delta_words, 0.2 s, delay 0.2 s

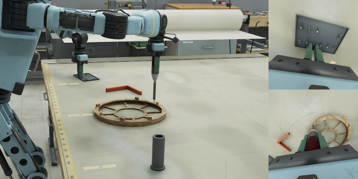R 104 444 1867, 0 100 0, 17 0 -99, 32. L -290 602 2354, -1 100 1, 50 1 -87, 9. Base. Camera 620, 1 28 96, 100 -2 0

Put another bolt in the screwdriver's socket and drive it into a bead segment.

R away 1 close 32 L down 5 tipaway 0 open 1
